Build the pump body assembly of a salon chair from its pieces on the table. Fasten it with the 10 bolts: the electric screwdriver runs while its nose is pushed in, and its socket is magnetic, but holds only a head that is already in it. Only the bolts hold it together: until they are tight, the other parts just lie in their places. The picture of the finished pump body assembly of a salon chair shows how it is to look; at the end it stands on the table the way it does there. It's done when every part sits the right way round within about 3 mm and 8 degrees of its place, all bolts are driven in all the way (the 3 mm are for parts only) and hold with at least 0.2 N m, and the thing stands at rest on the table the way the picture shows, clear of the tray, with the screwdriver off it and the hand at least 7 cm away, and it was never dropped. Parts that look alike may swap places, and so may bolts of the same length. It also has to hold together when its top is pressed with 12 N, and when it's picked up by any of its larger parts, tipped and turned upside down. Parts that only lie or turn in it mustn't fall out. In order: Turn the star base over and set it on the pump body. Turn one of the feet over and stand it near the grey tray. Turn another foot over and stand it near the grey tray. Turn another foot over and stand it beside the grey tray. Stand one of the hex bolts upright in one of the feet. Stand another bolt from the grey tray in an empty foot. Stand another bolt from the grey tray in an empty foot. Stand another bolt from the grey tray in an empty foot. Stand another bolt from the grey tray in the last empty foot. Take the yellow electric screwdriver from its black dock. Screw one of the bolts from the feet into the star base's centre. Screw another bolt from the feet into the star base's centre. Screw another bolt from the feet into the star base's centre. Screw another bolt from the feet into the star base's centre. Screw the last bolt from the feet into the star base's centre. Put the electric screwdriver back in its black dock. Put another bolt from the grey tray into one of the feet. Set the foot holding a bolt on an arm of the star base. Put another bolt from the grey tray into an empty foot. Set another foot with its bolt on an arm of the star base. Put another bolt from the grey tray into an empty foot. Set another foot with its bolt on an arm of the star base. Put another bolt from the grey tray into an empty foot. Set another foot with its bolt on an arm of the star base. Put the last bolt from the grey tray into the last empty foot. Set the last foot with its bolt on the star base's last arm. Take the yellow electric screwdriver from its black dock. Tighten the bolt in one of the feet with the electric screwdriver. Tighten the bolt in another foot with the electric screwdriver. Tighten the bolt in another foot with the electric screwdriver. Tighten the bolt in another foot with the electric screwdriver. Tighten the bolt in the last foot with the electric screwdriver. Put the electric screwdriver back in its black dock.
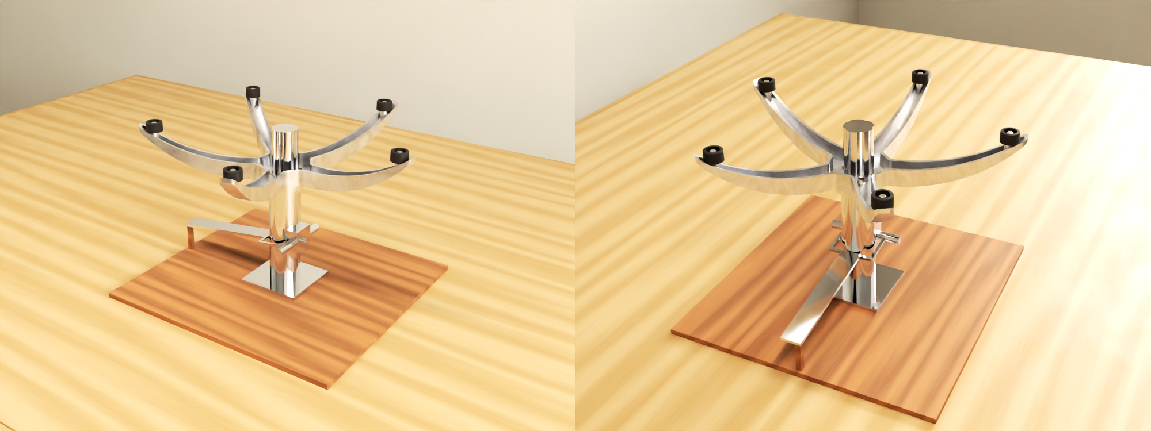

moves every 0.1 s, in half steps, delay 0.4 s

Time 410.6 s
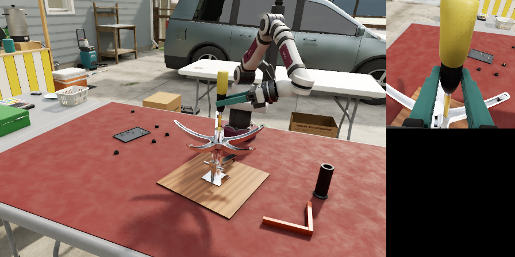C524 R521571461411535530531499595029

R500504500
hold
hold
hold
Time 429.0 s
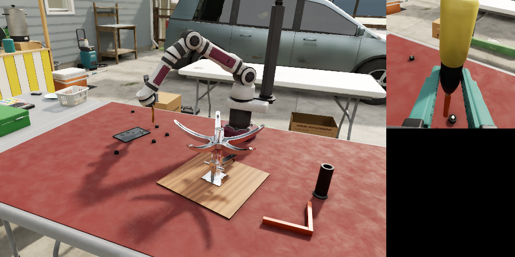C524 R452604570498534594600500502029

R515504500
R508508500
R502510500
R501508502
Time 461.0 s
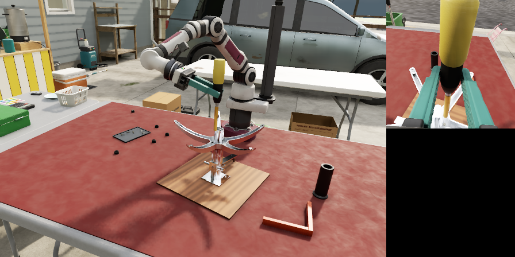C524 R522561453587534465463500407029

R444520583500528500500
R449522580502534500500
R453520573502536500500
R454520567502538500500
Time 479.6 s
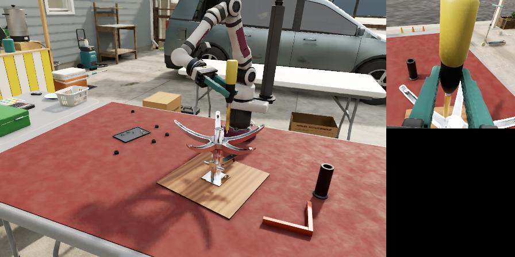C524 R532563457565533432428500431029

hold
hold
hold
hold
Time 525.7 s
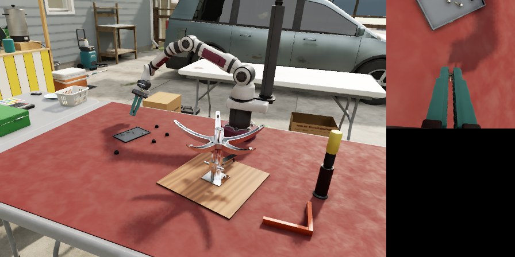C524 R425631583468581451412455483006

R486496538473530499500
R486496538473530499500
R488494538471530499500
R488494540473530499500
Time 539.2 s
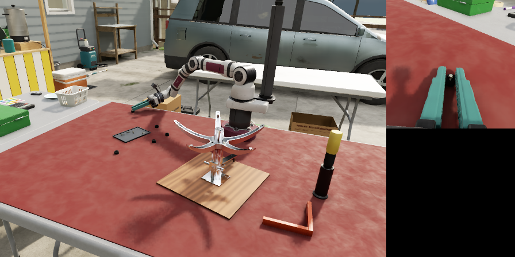C524 R418636618414532460459502591014

R501476502501500496515
R503472503504500491500
R509474504508502484500
R519488507512502476500
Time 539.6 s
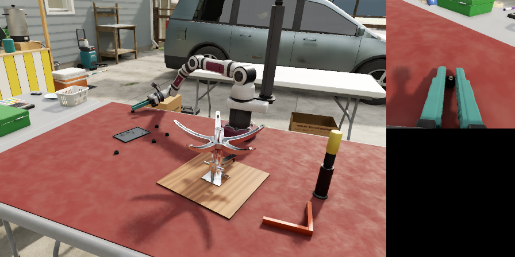C524 R418634618414532460459502591014

R526502511513502472500
R528506511513502472500
R524508510512502476500
R513516505
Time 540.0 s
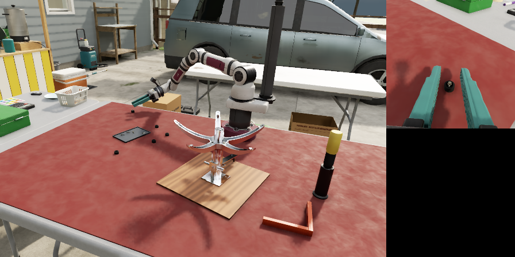C524 R419629619416541463460502592029

R504520501503500495500
hold
hold
hold
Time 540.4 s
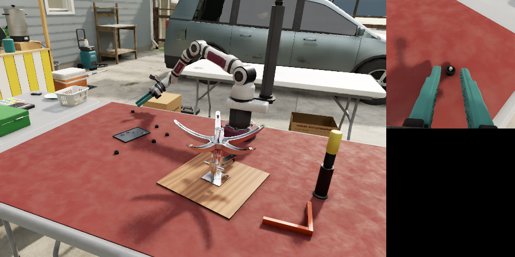C524 R424631621424558469462501592029

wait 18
R492502498
R481504493
R472506489
R466508487
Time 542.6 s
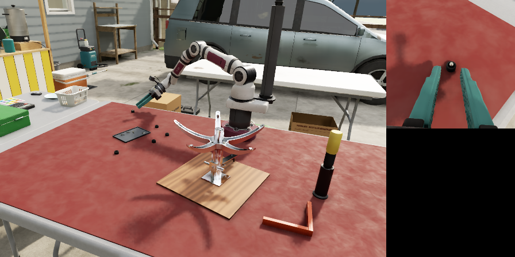C524 R425633621425558469462500592029

R473514491
R488522497
R498522500
R500516500
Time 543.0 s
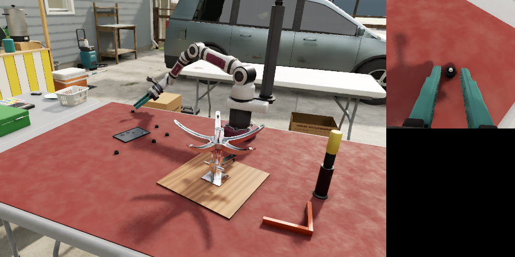C524 R420634619425559469462501592029

R500508500
R500504500500500500481
hold
hold
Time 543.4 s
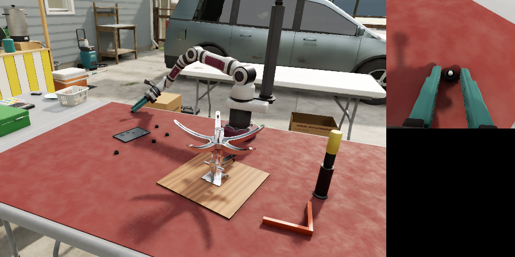C524 R418638618425559469462501592029

hold
hold
hold
hold
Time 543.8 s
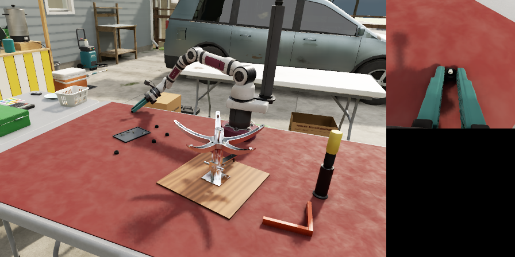C524 R418639618425558469462500592018

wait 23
R500494500
R500482498
R504470491
R509462480
R517460459500496500500
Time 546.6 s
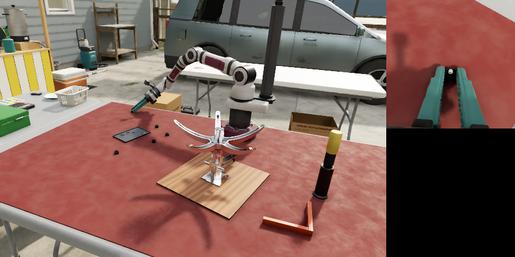C524 R418639618425558469462500592017

R528460437500490500500
R537462419498482500500
R542462407498474500500
R543464404499466498500
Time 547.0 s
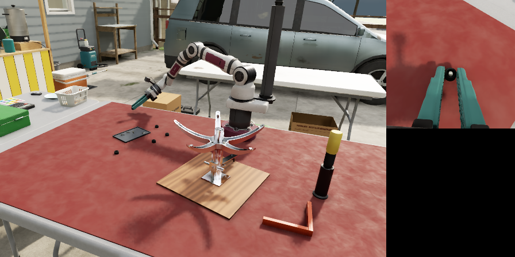C524 R419633617425558469462500593017

R542466406499460498500
R542470407498458500500
R541470411498458500500
R540470413498458500500
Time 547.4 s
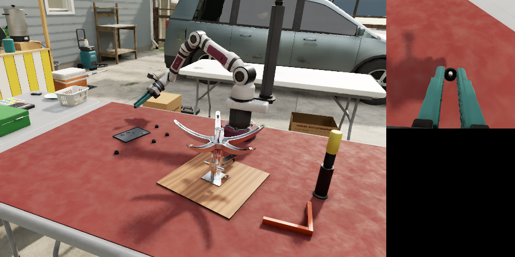C524 R427625599429559461451499587017

R541470411498456500500
R541470411498458500500
R541468411498458500500
R540468413498458500500
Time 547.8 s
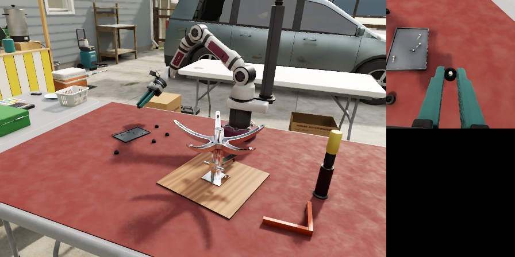C524 R436618581443559443429500571017

R540470413498458500500
R540468413498458500500
R540468413498458500500
R542468414499458498500
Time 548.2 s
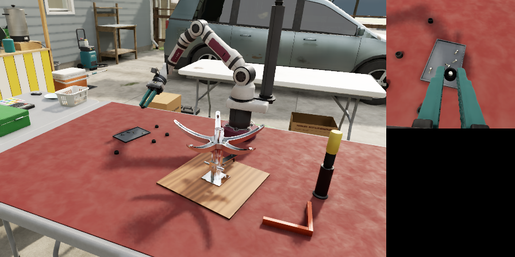C524 R444612564461559429412499548017

R542468414498460500500
R540468413498460500500
R540468415498458500500
R540468415499458498500
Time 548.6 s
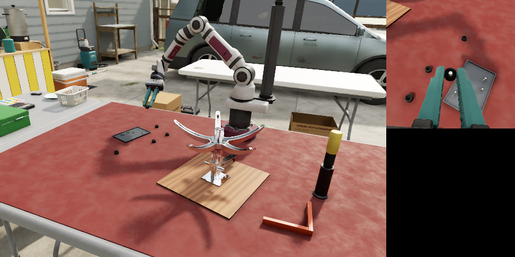C524 R451606548480559422403500525017

R540466415498460500500
R540466415498460500500
R540466415498460500500
R540468415498460500500
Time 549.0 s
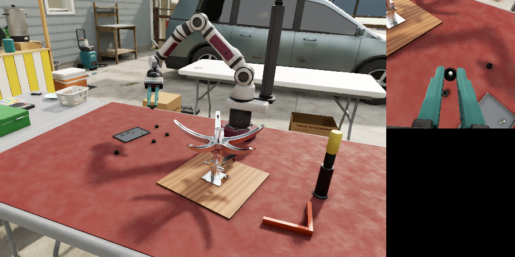C524 R460599529506560420400500493017

R540466415496460499500
R540466413497462497500
R542464407498464500500
R544466408498470500500
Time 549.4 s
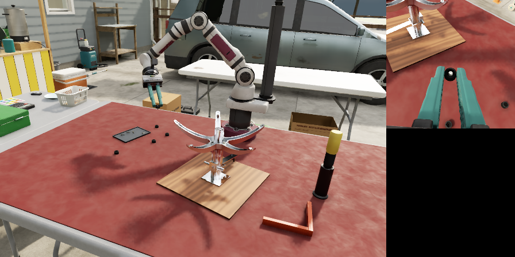C524 R468593514525560424405500469017

R540470413498478500500
R533478426498488500500
R525484442498494500500
R519494457
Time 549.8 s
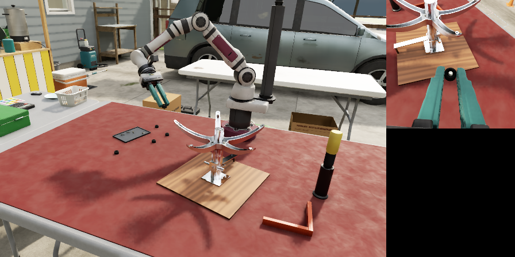C524 R477586494547559435419500442017

R514506469
R509516480
R504520491
R500516498
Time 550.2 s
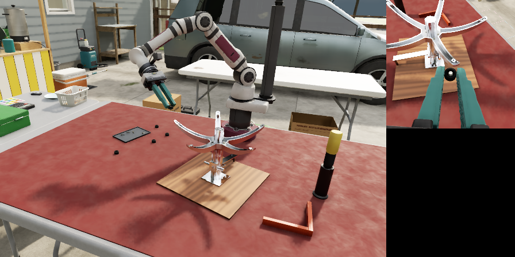C524 R483582480553559439424500435017

hold
hold
hold
hold
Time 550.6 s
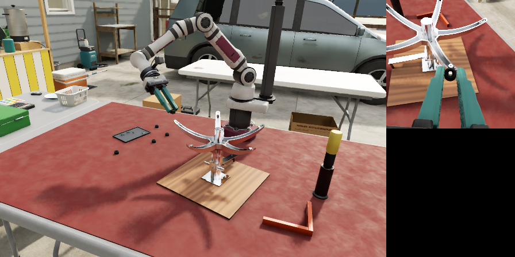C524 R485584477553558438424500435017

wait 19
R502500499
R506502491
R513502483
R521504474500498500500
R524506471
R520510476
